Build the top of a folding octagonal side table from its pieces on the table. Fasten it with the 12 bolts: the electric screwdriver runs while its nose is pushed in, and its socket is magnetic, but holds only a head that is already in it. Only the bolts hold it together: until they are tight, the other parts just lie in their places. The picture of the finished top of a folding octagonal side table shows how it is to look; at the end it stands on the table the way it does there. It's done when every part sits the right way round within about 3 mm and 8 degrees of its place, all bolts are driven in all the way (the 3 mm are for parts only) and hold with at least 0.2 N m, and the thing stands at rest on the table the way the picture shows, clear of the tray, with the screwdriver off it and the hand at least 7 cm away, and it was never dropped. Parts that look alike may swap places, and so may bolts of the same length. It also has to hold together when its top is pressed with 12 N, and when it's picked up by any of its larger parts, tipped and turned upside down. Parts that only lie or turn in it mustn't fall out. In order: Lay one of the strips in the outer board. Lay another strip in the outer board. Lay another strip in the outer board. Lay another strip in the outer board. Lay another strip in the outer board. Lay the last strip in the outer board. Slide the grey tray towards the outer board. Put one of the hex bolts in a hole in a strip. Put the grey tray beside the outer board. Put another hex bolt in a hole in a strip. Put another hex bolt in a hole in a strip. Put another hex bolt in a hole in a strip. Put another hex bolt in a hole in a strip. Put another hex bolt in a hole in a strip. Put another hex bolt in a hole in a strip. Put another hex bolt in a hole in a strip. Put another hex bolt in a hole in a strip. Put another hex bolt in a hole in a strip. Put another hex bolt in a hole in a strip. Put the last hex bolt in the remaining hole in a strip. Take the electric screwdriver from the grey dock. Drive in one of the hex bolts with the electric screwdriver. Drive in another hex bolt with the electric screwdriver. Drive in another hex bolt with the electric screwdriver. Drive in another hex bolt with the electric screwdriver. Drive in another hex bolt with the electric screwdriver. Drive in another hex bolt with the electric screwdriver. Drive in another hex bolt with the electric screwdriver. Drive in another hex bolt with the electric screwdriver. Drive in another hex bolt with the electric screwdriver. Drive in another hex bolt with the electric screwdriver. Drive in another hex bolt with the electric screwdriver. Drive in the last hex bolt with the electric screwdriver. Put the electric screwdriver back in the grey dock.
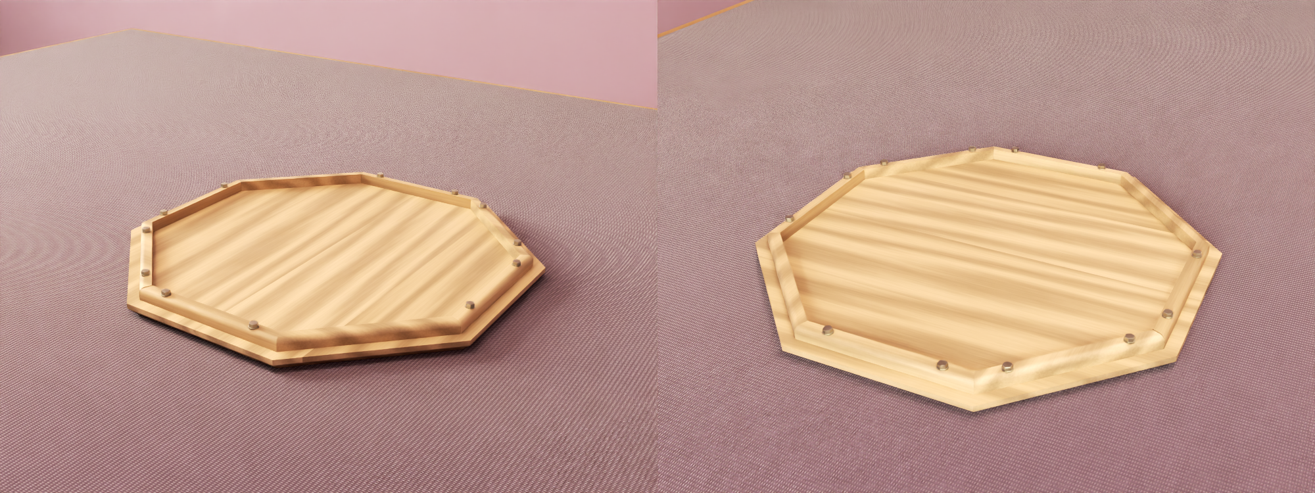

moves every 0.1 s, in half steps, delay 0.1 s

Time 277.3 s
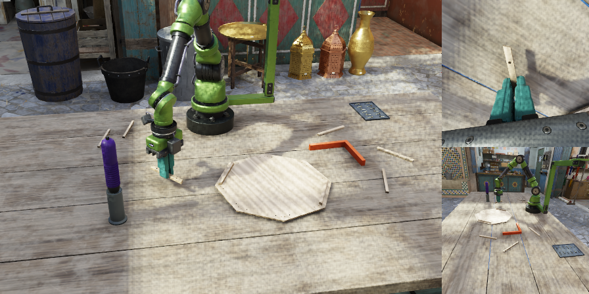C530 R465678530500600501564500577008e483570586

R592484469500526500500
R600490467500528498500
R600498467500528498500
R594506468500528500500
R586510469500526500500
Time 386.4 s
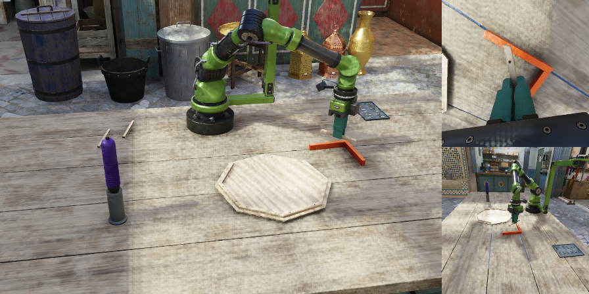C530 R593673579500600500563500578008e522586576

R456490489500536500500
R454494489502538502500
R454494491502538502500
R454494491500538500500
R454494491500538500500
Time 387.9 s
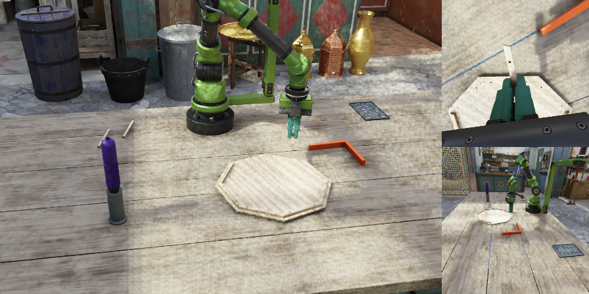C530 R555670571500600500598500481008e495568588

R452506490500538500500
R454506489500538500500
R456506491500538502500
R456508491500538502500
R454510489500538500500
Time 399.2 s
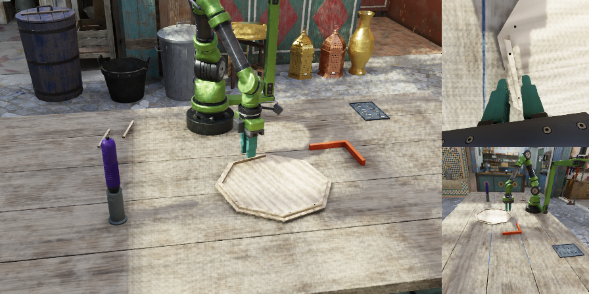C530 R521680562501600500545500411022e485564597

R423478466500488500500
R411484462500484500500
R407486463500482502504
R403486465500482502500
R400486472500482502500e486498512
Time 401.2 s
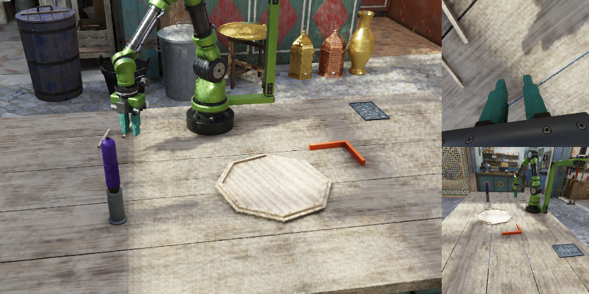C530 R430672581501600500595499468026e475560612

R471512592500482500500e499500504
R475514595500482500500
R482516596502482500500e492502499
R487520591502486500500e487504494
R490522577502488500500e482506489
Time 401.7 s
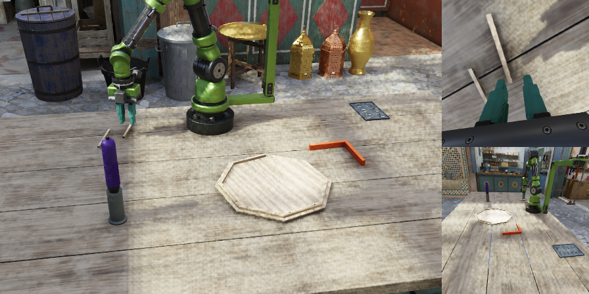C530 R423676607501600500599499484026e474560614

R493526556500492502500e475510484
R497532533500496502500
R498530514502498500500e474514476
R499522504
R498510500
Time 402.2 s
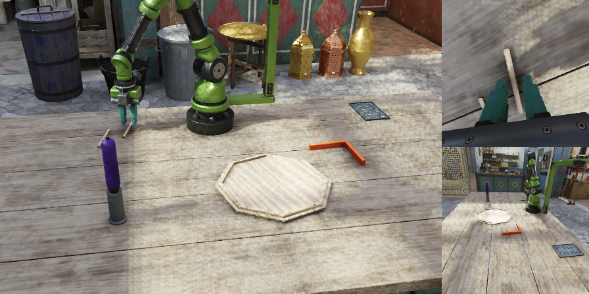C530 R422684618500600500599500489026e467563610

hold
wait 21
R500502500
R499506494
R498508490
R496510490500498500500e491508485
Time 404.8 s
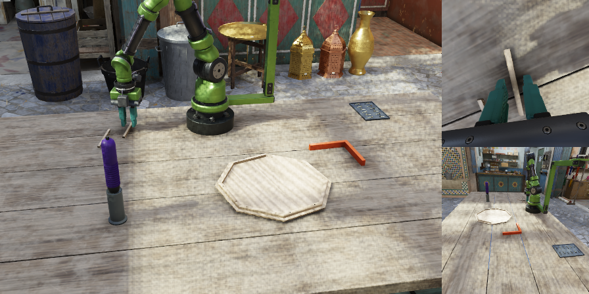C530 R421685617500600500599500489026e466564609

R497512494
R499510496e491508485
R500508498
R500506500
R498504500
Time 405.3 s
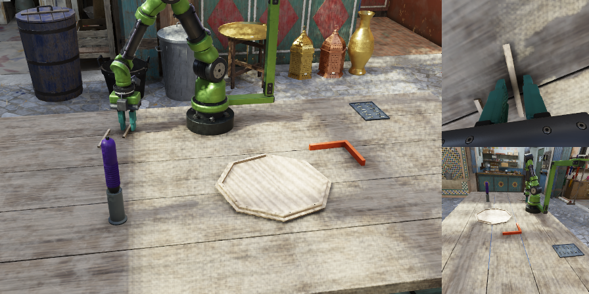C530 R421688616500600500599500490026e464566605

R500504500
R500502500
hold
R500500500500500500474
hold
hold
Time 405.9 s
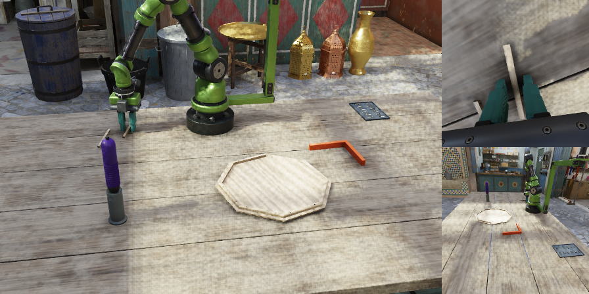C530 R421688616500600500599500490026e463566605

hold
hold
hold
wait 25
R500496500
R500484500
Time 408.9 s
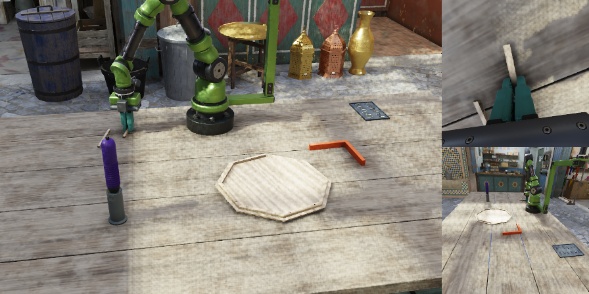C530 R421688616500600500599500490008e463566605

R502470498
R510458488498500502500
R520452474498498502500
R539460453499496504500
R556472436499494506500
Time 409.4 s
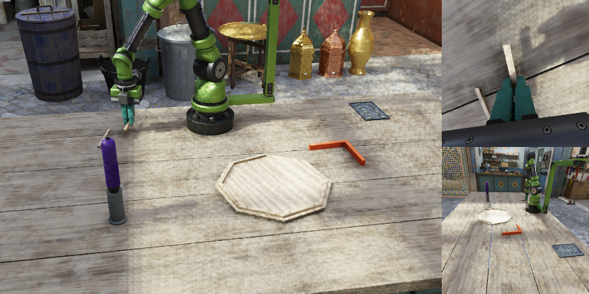C530 R423680613499600499600501490008e473562609

R565482426497492507500
R568488424495492507500
R572488421495492507500
R574488421495492507500
R570490423495492507500
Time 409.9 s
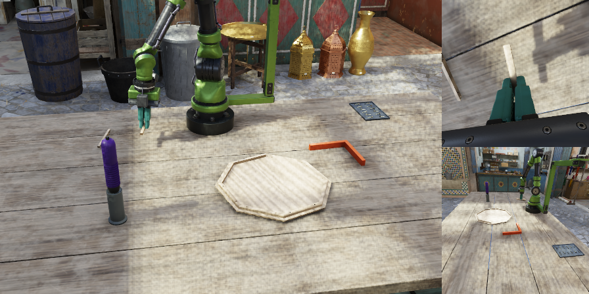C530 R440674593492600497600508498008e486557623

R571492425495492505500
R575492427495492507500
R577494428495492507500
R578494430493492507500
R576494433495490507500
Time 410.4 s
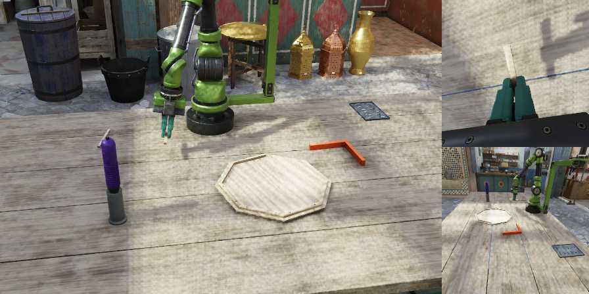C530 R460672573485599492599515506008e489557625

R576494433495490507500
R576494431495490509500
R580494430493490509500
R582496434493490509500
R585496437493488509500
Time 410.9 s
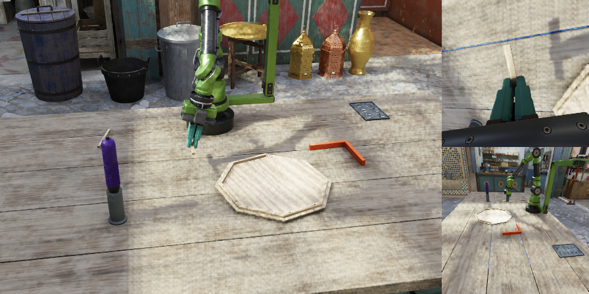C530 R481670555477596486596525514008e493558616

R587494439495488509500
R588492443496488511500
R589492449494486511500
R591494452492486512500
R594496456492486513500e558522472
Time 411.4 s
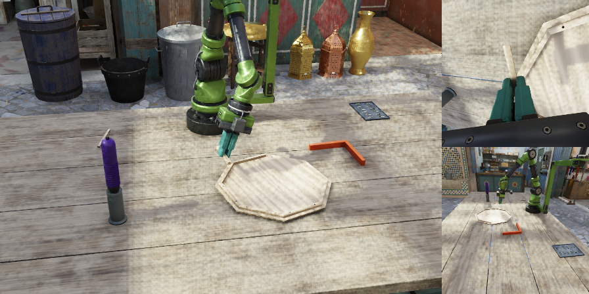C530 R505669539470593478591535523008e503561604

R597496464492484513500
R598498469492484513500
R602500477492484513500
R605500485492482515500
R605500497493482517500
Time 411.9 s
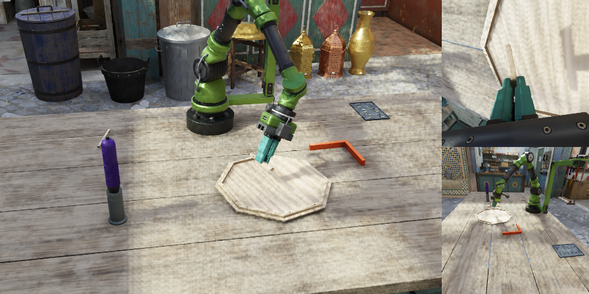C530 R532668530462586467581548533008e519569598

R603502507493480517500
R599504520490480516500
R594506531490480516500
R590506542491482518500
R585508551493482517500e547534516
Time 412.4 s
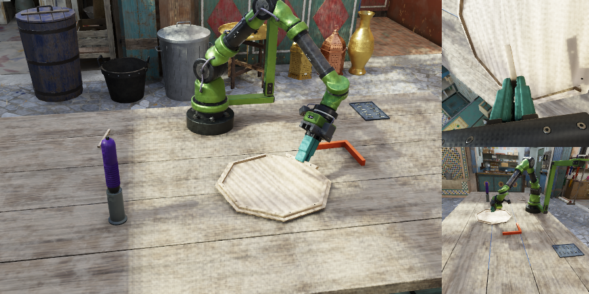C530 R559668533456577453565563542008e537578599

R579510560492482515500e536530506
R574510567492482515500e531530503
R567510574492484513500e531532505
R562512579494486513500e532534507
R555514584494486513500e532536511
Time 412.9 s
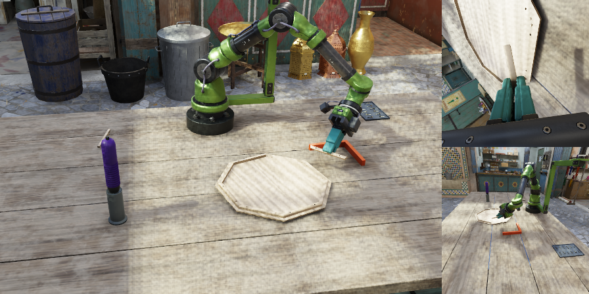C530 R580671550453566441548575546007e547587602

R547514587494486513500e533536513
R542512584494486511500e531536513
R537512577496488511500e529538514
R526518559497492509500e526536510
R517524542497494505500e521534507
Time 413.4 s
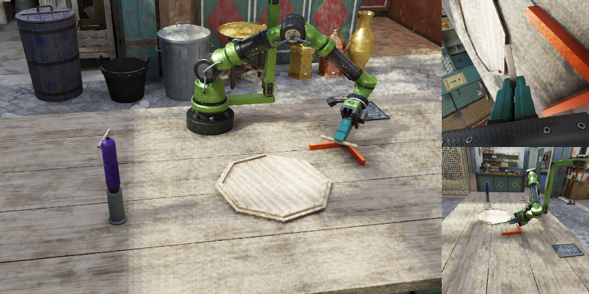C530 R593674573454557432533582547007e556597606

R510526523
R504526510e509524494
R500522502
R500516500e504516487
R502512500
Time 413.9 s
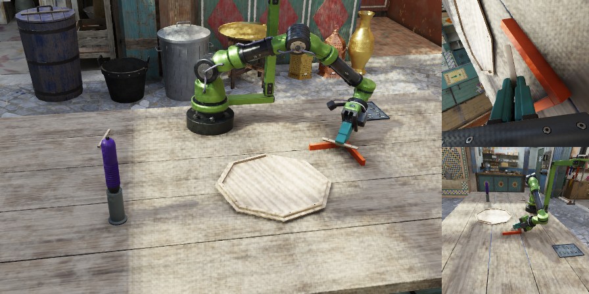C530 R596681579455555429530584546007e560604606

R500510498500500502518e502512489
hold
R502502500500500500500e498506490
hold
R502502500
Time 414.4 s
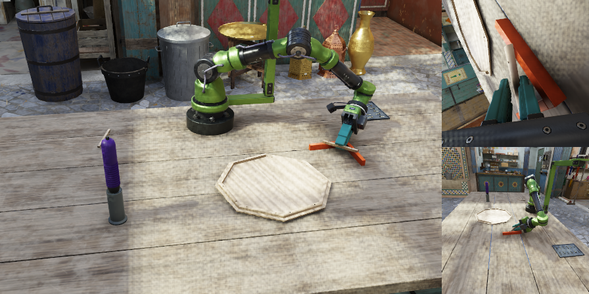C530 R596682579454554430529584546020e560606603

hold
hold
R502506502506500497500
R502506502509500494500
R500504502516498489500
R500502502524498486500
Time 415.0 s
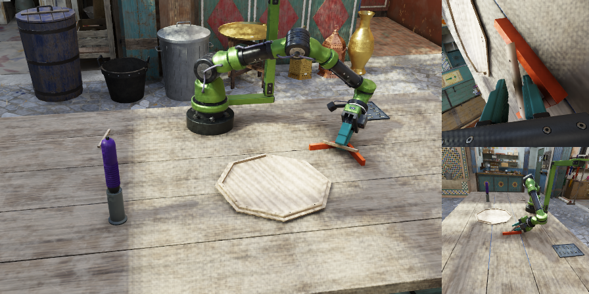C530 R596682579456559432532581550025e559606601

R502500502528500483500
R502500502531500481500
R502500502533500478500
R502500502533500478500
R500500502533500478500e449496439
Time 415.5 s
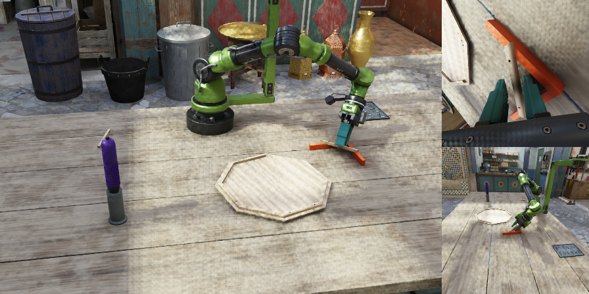C530 R596683579470582452544557570025e549600588

R500500500533500480500
R500500500533500480500
R500500502531500481500
R500500500529502481500
R500500500529500481500
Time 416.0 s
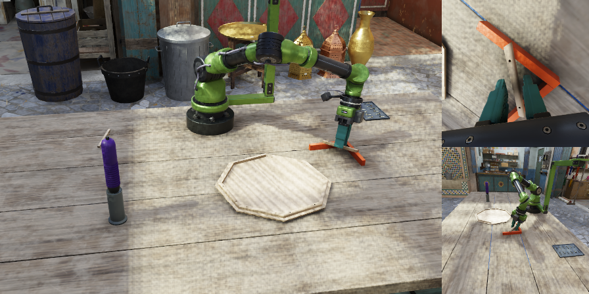C530 R596683580487597480552524582025e535600573

R500500500524500484500
R500500500518500489500e469520471
R502500500513500492500
R500502500509500494500
R500502502506500497500
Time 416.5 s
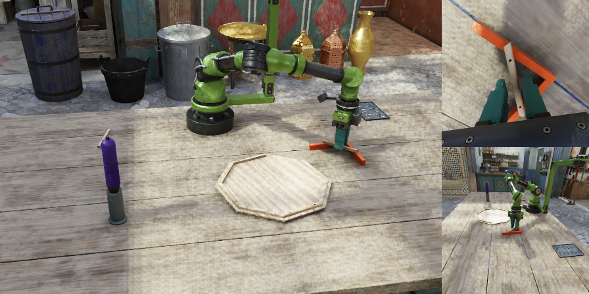C530 R597683580498600498554503584025e525604564

R500500502504500497500
hold
hold
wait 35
R498502500
R498502502500500500474
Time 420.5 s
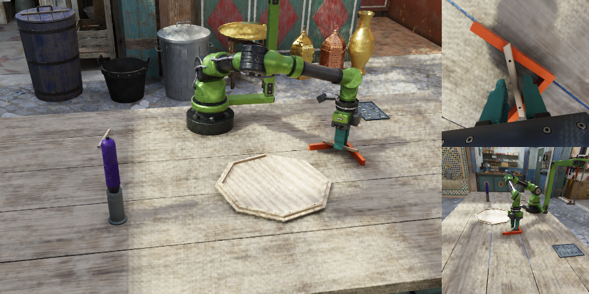C530 R597683580500600500554500584025e523605563

hold
hold
hold
hold
hold
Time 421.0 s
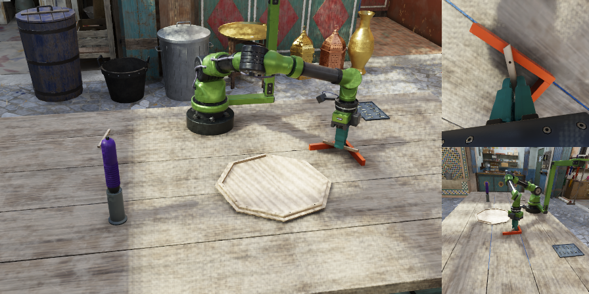C530 R596683580500600500554500584008e523605563

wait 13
R500498500
R500486500
R498472498500502500500
R492460489500506502500
R484454478500510500500
R474462466500516500500e464482494
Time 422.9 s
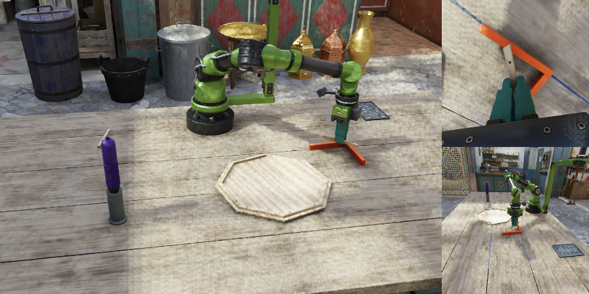C530 R595676578500600500556500583008e522602564

R462476452500522500500
R451490439500530500500
R446498430500534500500
R444506428500536502500
R447510428500534502500e451506488
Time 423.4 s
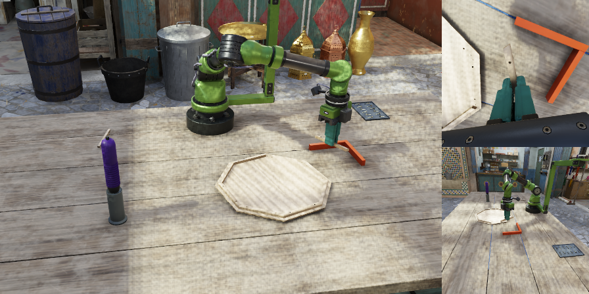C530 R583672563500600500575500566008e509598561

R455516435498530500500
R461522446498526500500
R471526462500520500500
R482530477500512500500
R490528489500506500500
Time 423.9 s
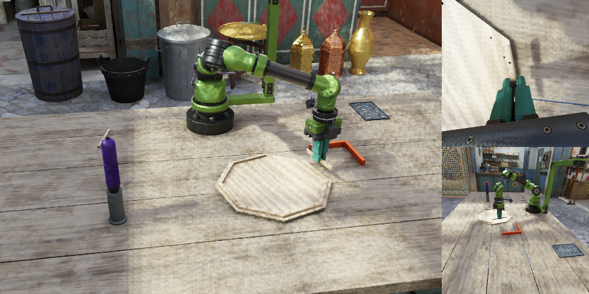C530 R573678549500600500589500546008e499600559

R495522497
R500514498
R502508498
R502504498
hold
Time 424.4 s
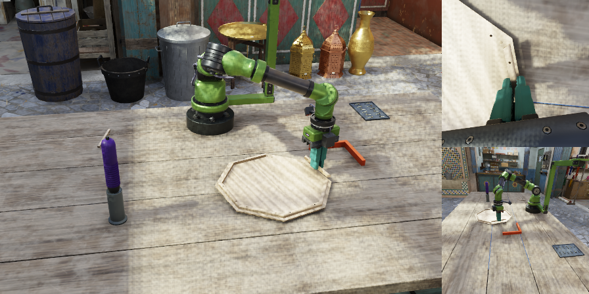C530 R572682548500600500590500544008e498602557

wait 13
R500502502
R500506502
R498508500
R498508498e497510494
R496508499
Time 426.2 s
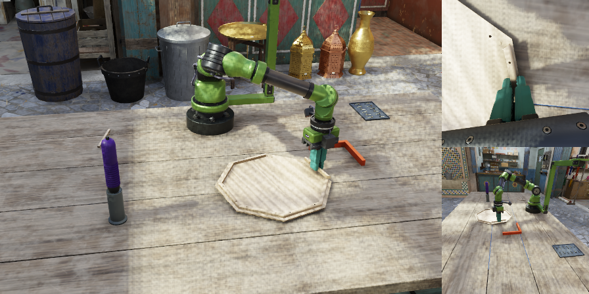C530 R572684548499600500590500544008e498603557

R493506497
R493506497
hold
R498504498
hold
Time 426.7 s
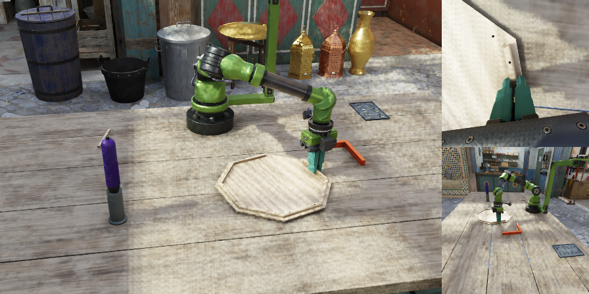C530 R571685547500600500590500544008e497604556

R500504500
hold
R500504500
R500504500
R500506500
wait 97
R500506500500500500515
R500506500500500500514
hold
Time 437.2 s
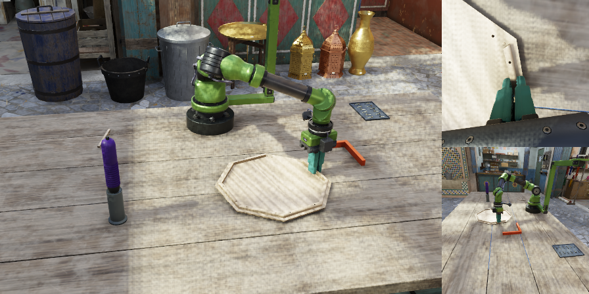C530 R571686547500600500590500544008e497605556

hold
hold
hold
R500500500
R500488500
R498474498
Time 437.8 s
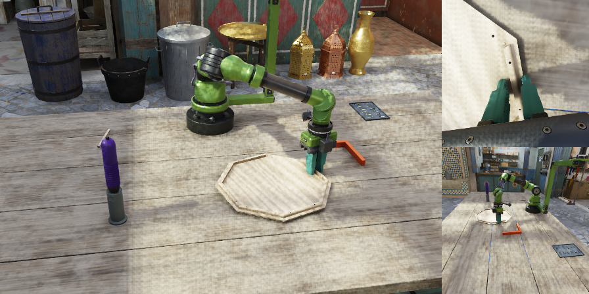C530 R571686547500600500590500544022e497605556

R485464492
R467460483500502500500
R443468473500506500500e447482509
R421478464500506500500
R408484458500508500500
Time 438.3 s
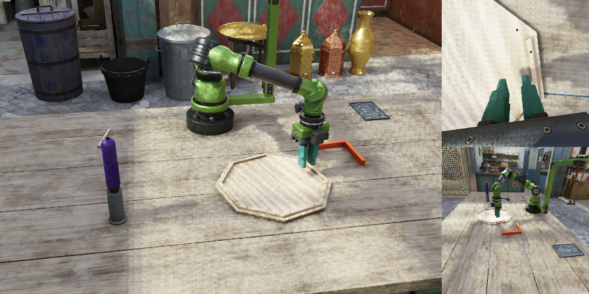C530 R561677543500600500591500542022e490599558

R402484459500508502504e424484521
R401486464500508502500
R401486468500508500500
R398486472500508500500e429488534
R397486477500508502500
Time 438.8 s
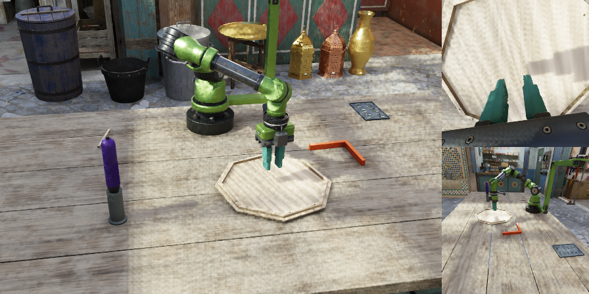C530 R535673533500600500594500535026e469595565

R396488483500510502500
R397490489500510502500e439490547
R398490497500508500500
R399490501500508500500
R406494506500508502500
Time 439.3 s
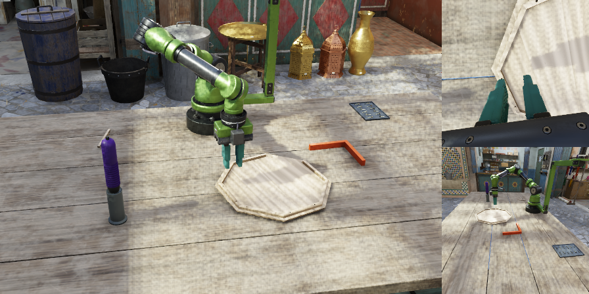C530 R507670529500600500596500527026e451592577

R416500510502508502500e495454556
R417504514502508502500e549406565
R410502519500508502500e580396568
R403498524500510500500e575420561
R402498532500510500500e557446549
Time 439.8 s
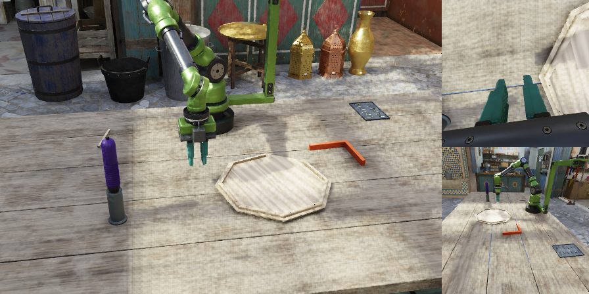C530 R482670533500600500598500520026e455575594

R405500538500510500500
R408500544500510500500
R407502550500508500500
R410504557502508502500
R413506561502508502500
